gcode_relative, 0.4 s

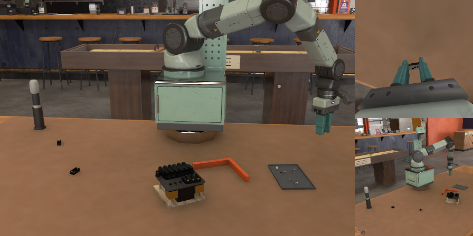R 61 483 60, 2 2 -100, 66 -75 0, 28. Camera 1282 79 502, -94 -10 -32, -10 99 0

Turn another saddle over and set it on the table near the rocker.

G91 G1 X72.9 Y-55.3 Z8.4 A6.0 B-6.8 C-18.7 S18.4
